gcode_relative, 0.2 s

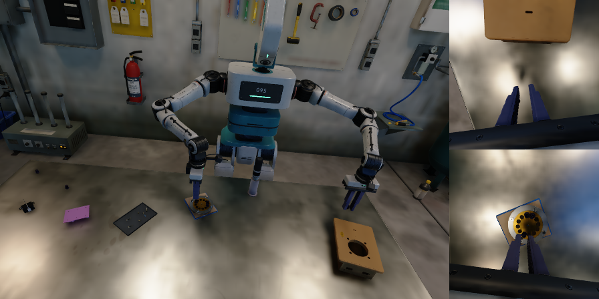R 505 -257 70, 0 0 -100, 100 0 0, 15. L 483 438 49, 1 0 -100, -5 -100 0, 22. Base. Camera 1304 -185 855, -83 3 -56, -3 100 9

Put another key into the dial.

T2 G91 G1 X-15.5 Y11.6 Z-1.5 A-0.1 B0.1 C12.9 S22.0
